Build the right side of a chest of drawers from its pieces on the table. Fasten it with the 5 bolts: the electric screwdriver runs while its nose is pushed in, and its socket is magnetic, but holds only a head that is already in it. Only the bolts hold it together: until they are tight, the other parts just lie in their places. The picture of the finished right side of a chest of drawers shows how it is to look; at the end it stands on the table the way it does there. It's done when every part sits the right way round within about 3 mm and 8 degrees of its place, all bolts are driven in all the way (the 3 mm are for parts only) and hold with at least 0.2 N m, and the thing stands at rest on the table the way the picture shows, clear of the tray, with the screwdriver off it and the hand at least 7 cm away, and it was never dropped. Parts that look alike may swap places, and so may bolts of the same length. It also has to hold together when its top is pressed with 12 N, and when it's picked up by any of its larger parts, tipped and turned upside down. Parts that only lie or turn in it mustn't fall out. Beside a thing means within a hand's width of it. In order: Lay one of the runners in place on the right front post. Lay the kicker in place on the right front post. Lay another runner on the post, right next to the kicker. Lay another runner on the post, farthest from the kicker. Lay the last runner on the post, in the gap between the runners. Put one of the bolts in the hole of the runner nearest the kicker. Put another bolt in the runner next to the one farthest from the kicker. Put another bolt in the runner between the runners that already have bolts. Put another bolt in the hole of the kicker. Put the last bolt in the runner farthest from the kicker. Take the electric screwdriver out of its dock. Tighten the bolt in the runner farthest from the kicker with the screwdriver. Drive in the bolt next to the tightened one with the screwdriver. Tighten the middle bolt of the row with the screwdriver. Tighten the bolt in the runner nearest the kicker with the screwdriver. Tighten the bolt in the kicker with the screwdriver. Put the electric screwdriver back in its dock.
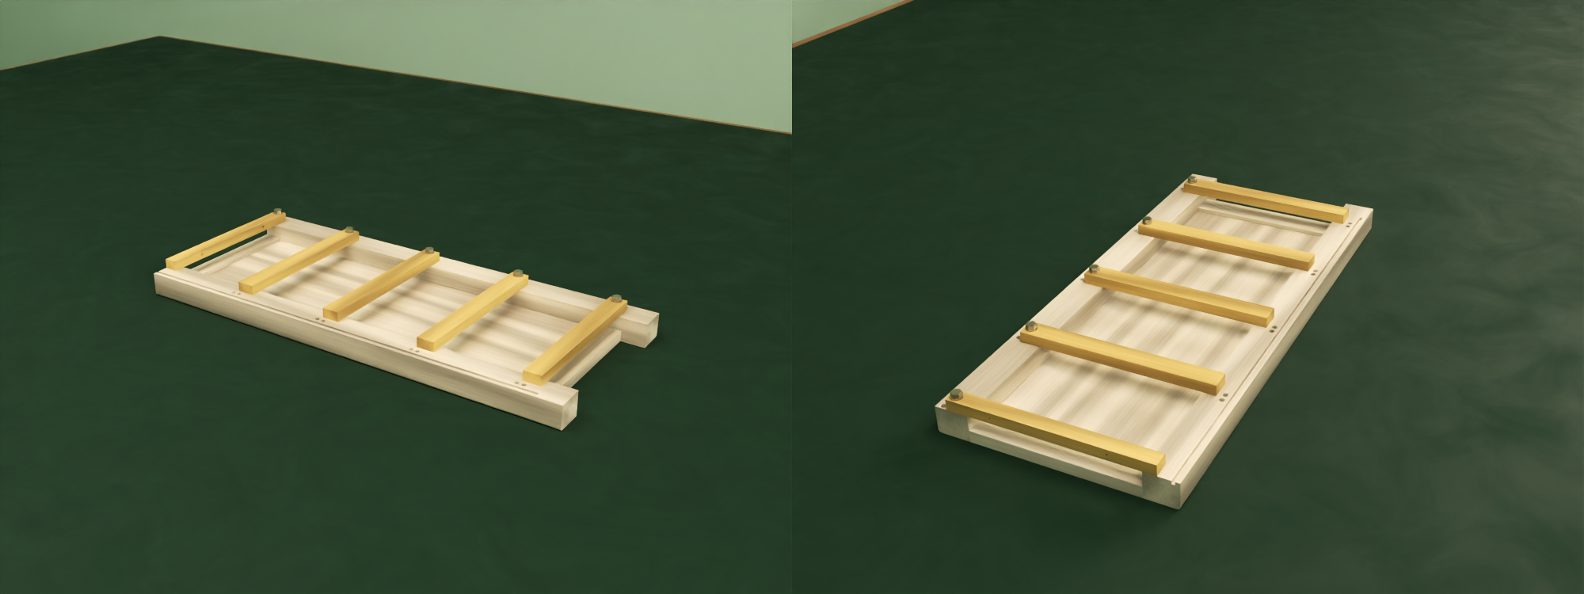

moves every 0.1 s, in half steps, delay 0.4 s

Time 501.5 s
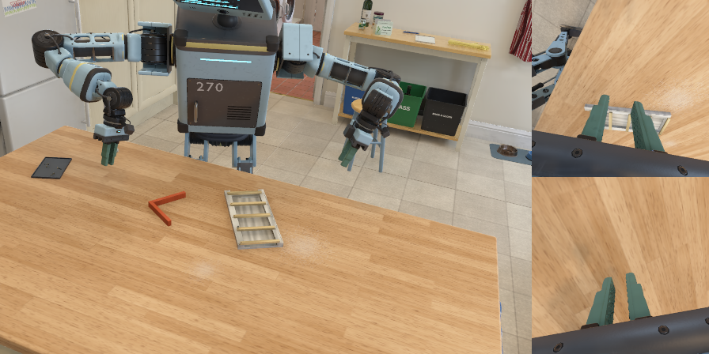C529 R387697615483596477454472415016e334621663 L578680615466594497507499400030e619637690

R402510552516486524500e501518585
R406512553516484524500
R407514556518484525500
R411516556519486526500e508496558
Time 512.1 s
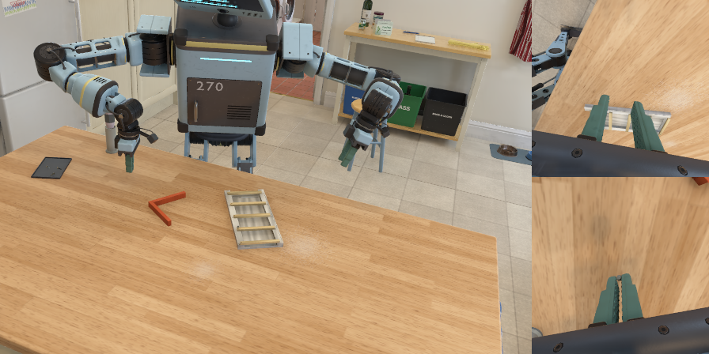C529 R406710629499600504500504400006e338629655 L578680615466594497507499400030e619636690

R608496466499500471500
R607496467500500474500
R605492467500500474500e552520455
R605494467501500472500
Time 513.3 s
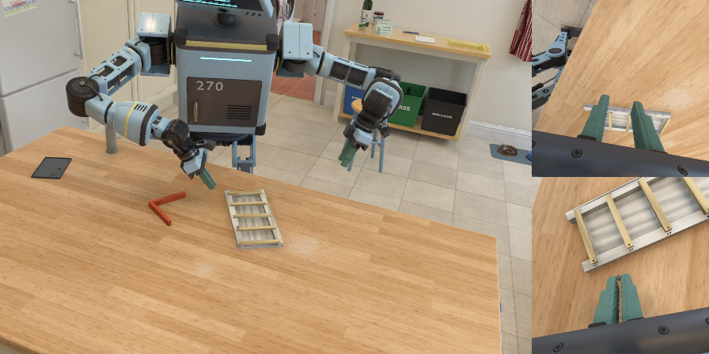C529 R481708606558581506502506400006e376646621 L578680615466594497507499400030e619636690

R505522498
R503516499
R502512501
hold
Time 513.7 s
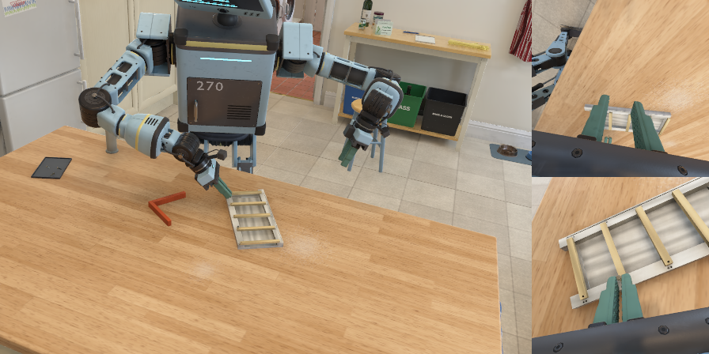C529 R490712604564576506503505400006e383651620 L578680615466594497507499400030e619636690

hold
hold
hold
hold
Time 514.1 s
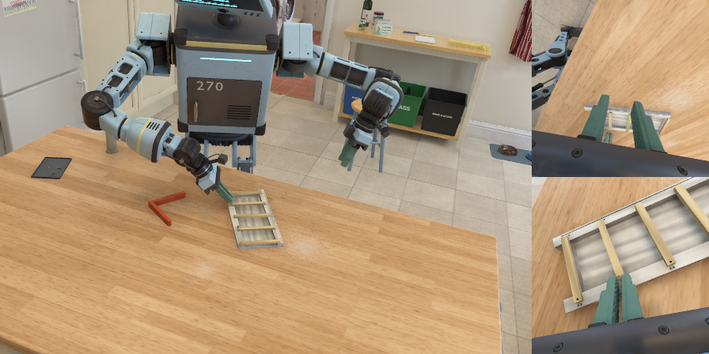C529 R491716604564576506503505400006e384654621 L578680615466594497507499400030e619636690

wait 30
R500504500
R500506500
R500508500
R500508500
R502506501
R502504501
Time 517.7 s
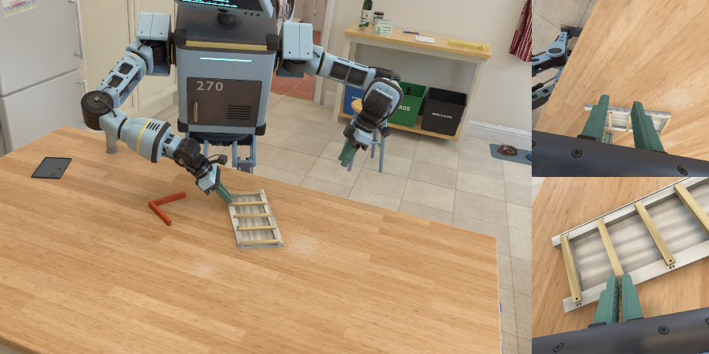C529 R491716603564576506503505400006e384654621 L578680615466594497507499400030e619636690

R500504500
R500504500
hold
hold
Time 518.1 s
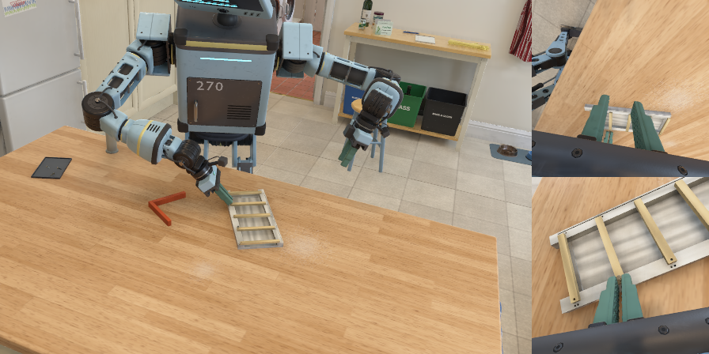C529 R491717603564576506503505400006e384655621 L578680615466594497507499400030e619636690

hold
hold
hold
hold
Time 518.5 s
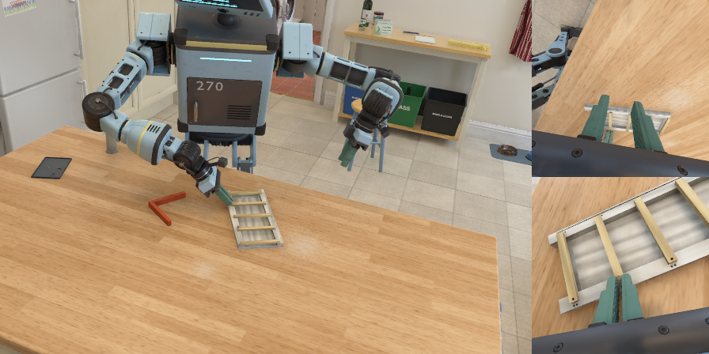C529 R491718603564576506503505400006e385655621 L578680615466594497507499400030e619636690

hold
hold
hold
hold
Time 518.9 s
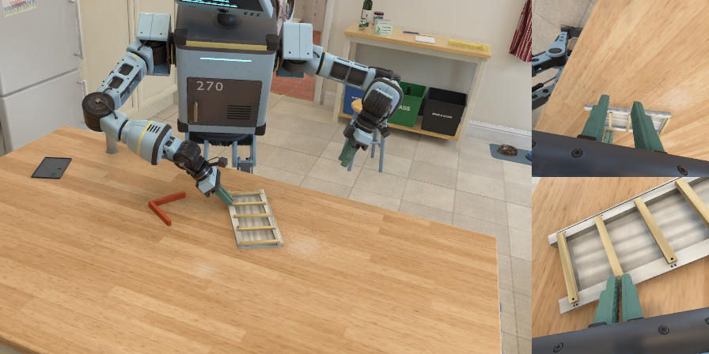C529 R491718603564576506503505400006e385655621 L578680615466594497507499400030e619636690

hold
hold
hold
hold
hold
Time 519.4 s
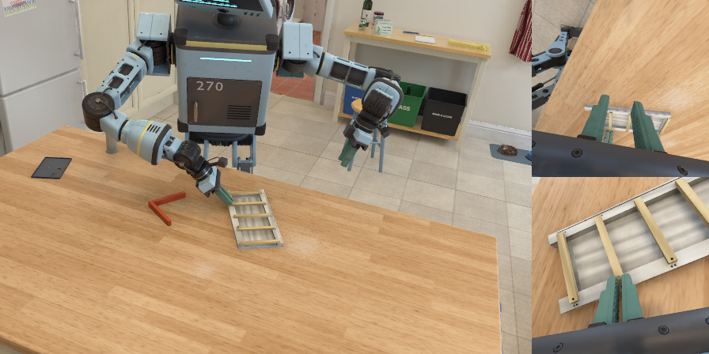C529 R491718603564576506503505400006e385655621 L578680615466594497507499400030e619636690

hold
hold
hold
hold
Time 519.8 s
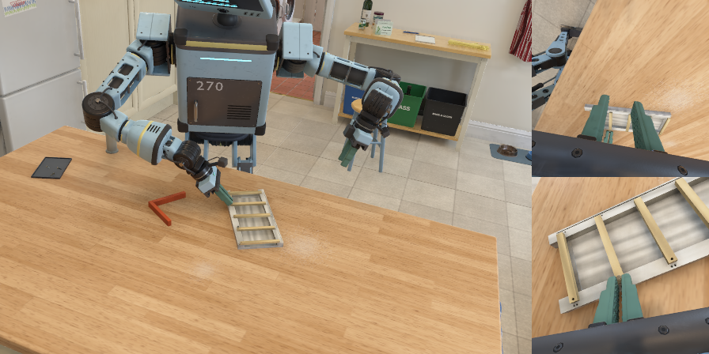C529 R491718603564576506503505400006e385655621 L578680615466594497507499400030e619636690

hold
hold
hold
hold
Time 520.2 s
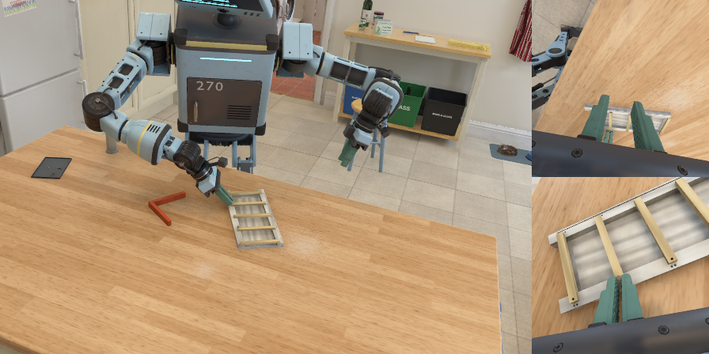C529 R491718603564576506503505400006e385655621 L578680615466594497507499400030e619636690

hold
hold
hold
hold
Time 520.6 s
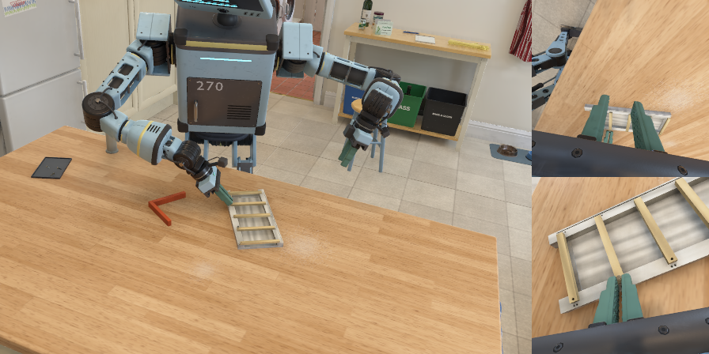C529 R491718603564576506503505400006e385655621 L578680615466594497507499400030e619636690

R500500500501500498514
R500500500501500498512
hold
hold
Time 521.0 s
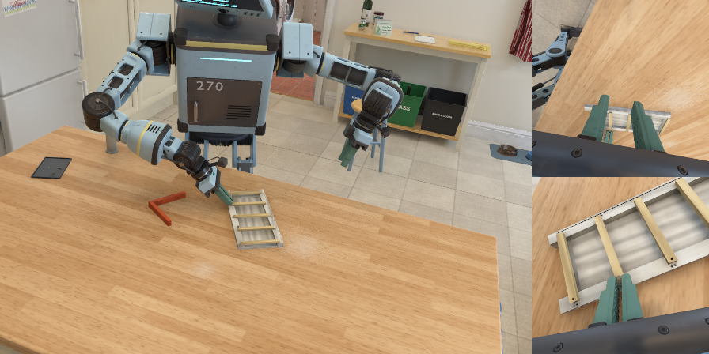C529 R491718603564576506503505400006e385655621 L578680615466594497507499400030e619636690

hold
hold
hold
hold
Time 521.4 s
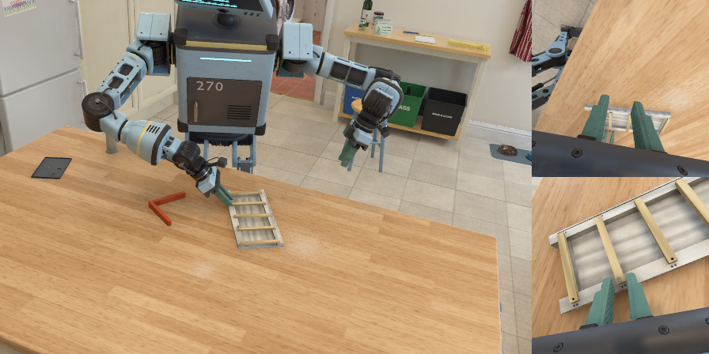C529 R491718603565576506503505400018e384655621 L578680615466594497507499400030e619636690

hold
hold
hold
hold
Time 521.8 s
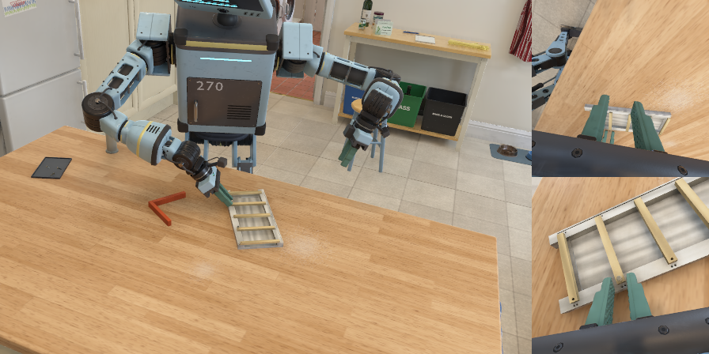C529 R491718603565576506503505400018e384655621 L578680615466594497507499400030e619636690

hold
hold
hold
hold
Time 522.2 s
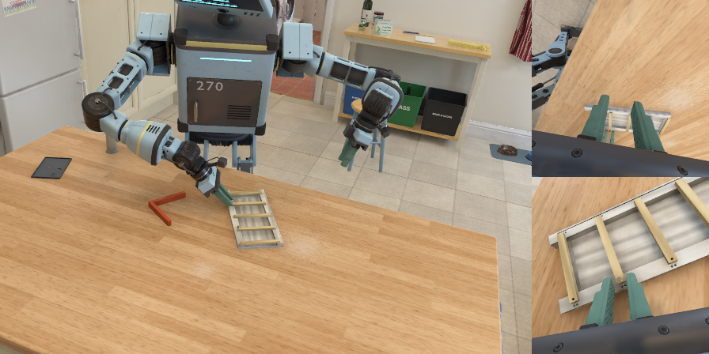C529 R491718603565576506503505400018e384655621 L578680615466594497507499400030e619636690

hold
hold
hold
hold
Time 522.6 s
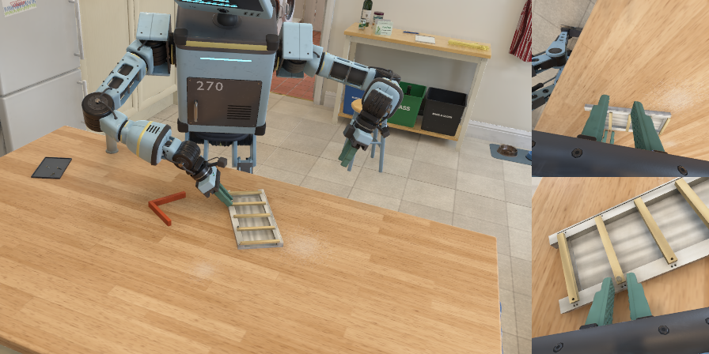C529 R491718603565576506503505400018e384655621 L578680615466594497507499400030e619636690

hold
hold
hold
hold
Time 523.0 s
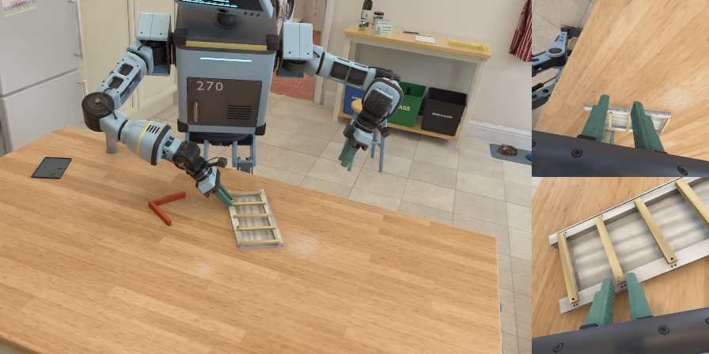C529 R491718603565576506503505400018e384655621 L578680615466594497507499400030e619636690

hold
hold
hold
hold
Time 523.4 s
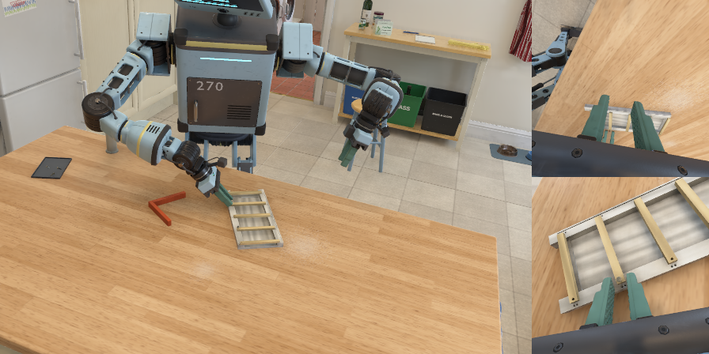C529 R491718603565576506503505400018e384655621 L578680615466594497507499400030e619636690

hold
hold
hold
hold
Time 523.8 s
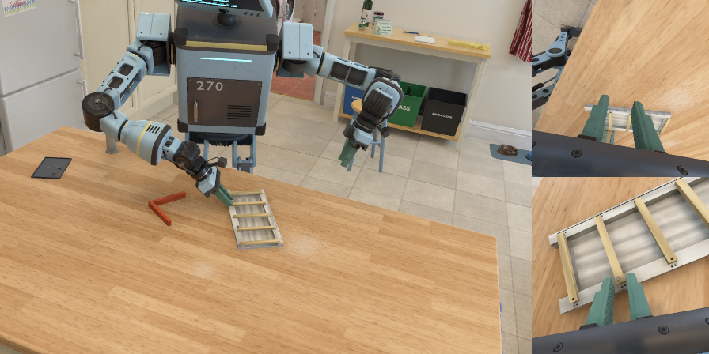C529 R491718603565576506503505400018e384655621 L578680615466594497507499400030e619636690

hold
hold
hold
hold
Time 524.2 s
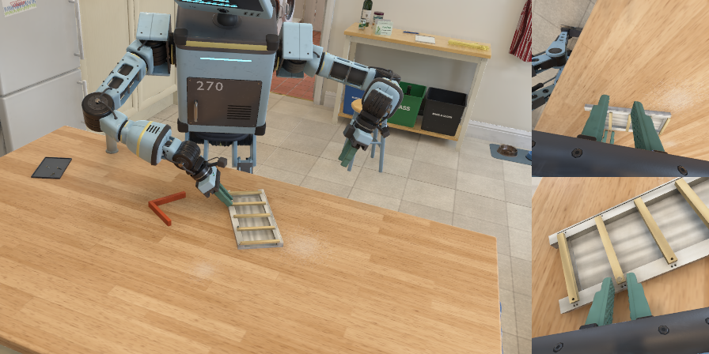C529 R491718603565576506503505400018e384655621 L578680615466594497507499400030e619636690

hold
hold
hold
hold
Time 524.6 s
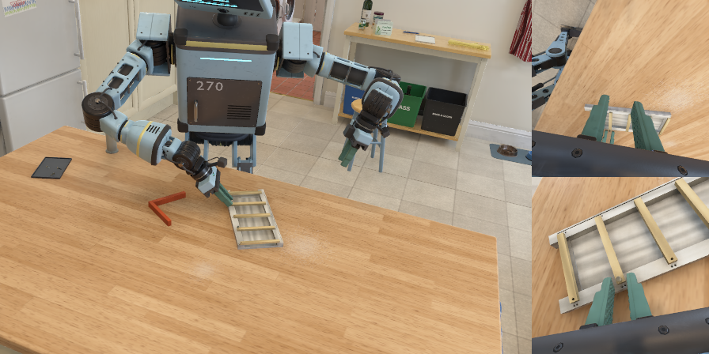C529 R491718603565576506503505400018e384655621 L578680615466594497507499400030e619636690

hold
hold
hold
hold
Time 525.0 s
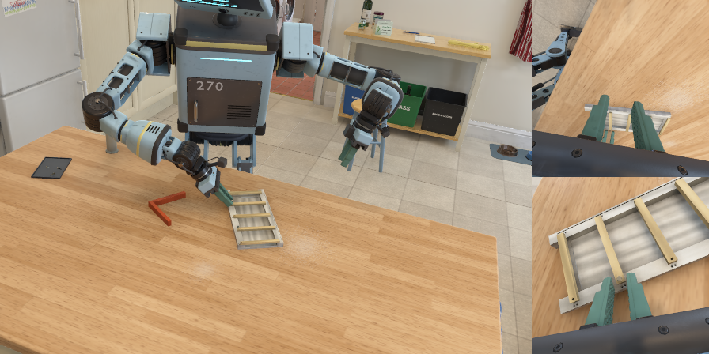C529 R491718603565576506503505400018e384655621 L578680615466594497507499400030e619636690

hold
hold
hold
hold
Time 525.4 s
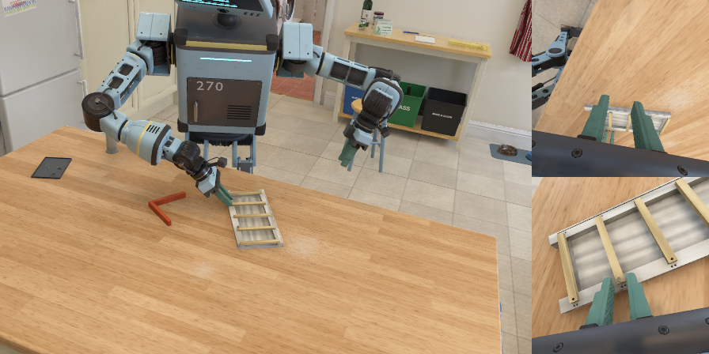C529 R491718603565576506503505400018e384655621 L578680615466594497507499400030e619636690

hold
hold
hold
hold
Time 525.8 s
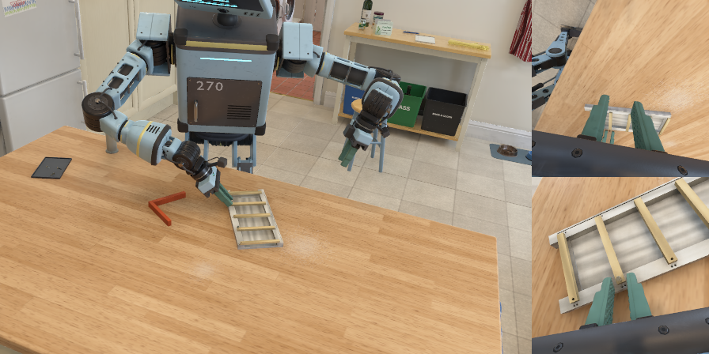C529 R491718603565576506503505400018e384655621 L578680615466594497507499400030e619636690

hold
hold
hold
hold
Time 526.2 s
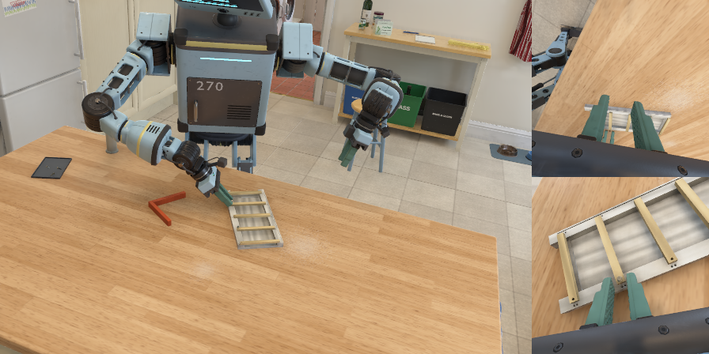C529 R491718603565576506503505400018e384655621 L578680615466594497507499400030e619636690

hold
hold
hold
hold
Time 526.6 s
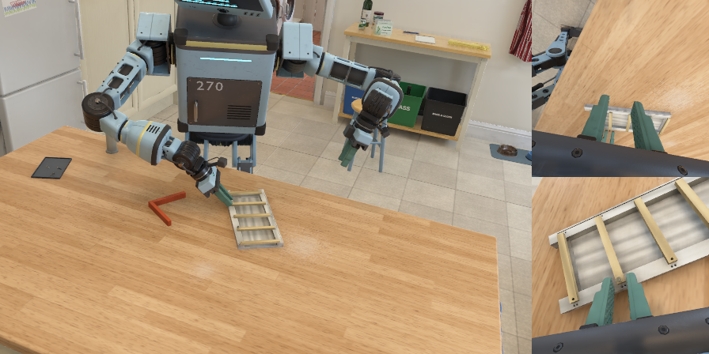C529 R491718603565576506503505400018e384655621 L578680615466594497507499400030e619636690

hold
hold
hold
hold
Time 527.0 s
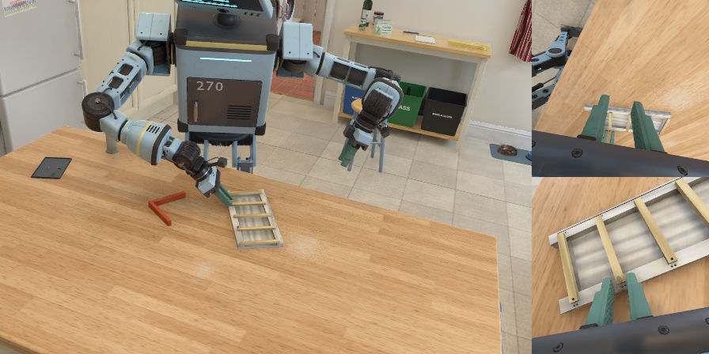C529 R491718603565576506503505400018e384655621 L578680615466594497507499400030e619636690

hold
hold
hold
hold
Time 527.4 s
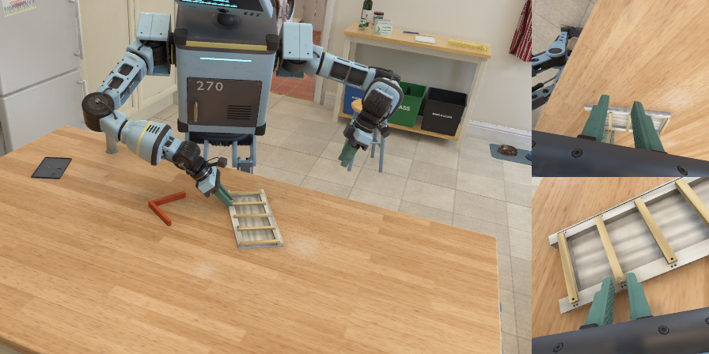C529 R491718603565576506503505400018e384655621 L578680615466594497507499400030e619636690

hold
hold
hold
hold
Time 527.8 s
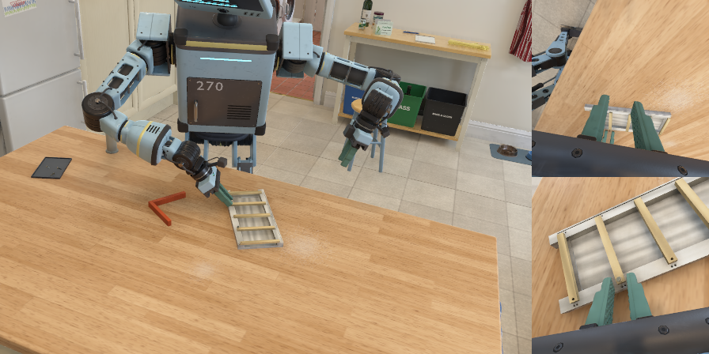C529 R491718603565576506503505400018e384655621 L578680615466594497507499400030e619636690

hold
hold
hold
hold
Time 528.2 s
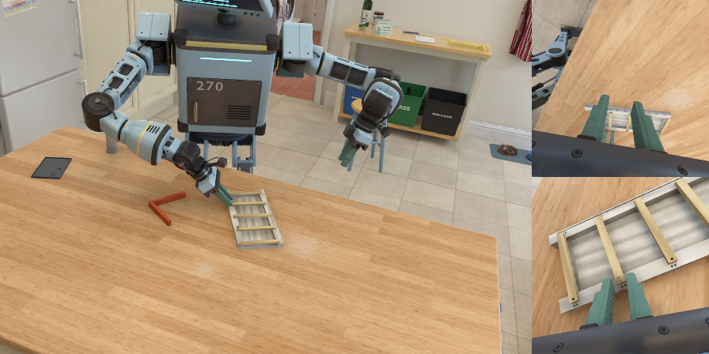C529 R491718603565576506503505400018e384655621 L578680615466594497507499400030e619636690

hold
hold
hold
hold
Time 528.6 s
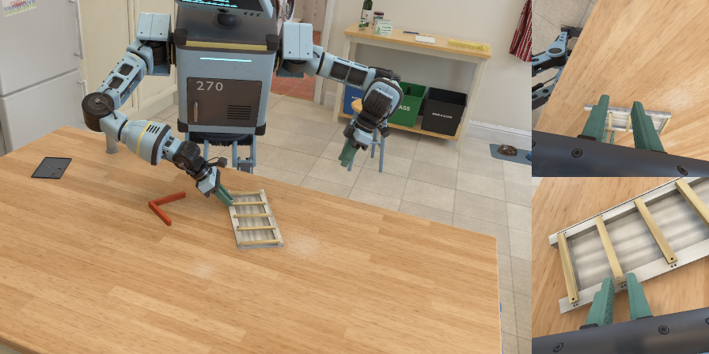C529 R491718603565576506503505400018e384655621 L578680615466594497507499400030e619636690

hold
hold
hold
hold
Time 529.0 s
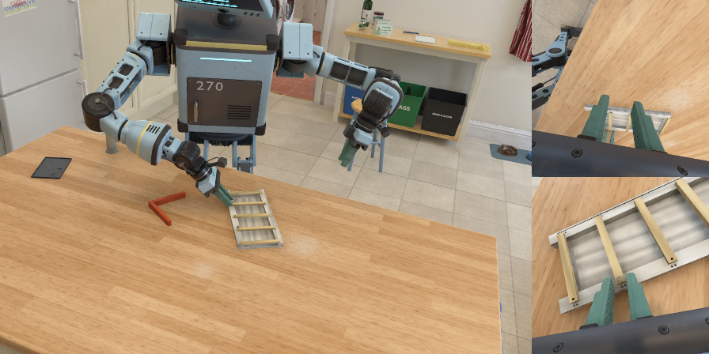C529 R491718603565576506503505400018e384655621 L578680615466594497507499400030e619636690

hold
hold
hold
hold
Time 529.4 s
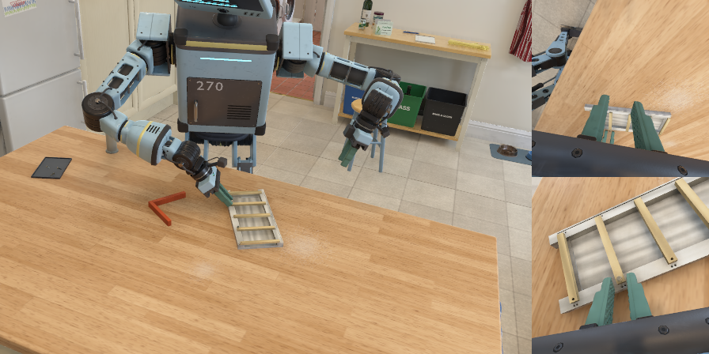C529 R491718603565576506503505400018e384655621 L578680615466594497507499400030e619636690

hold
hold
hold
hold
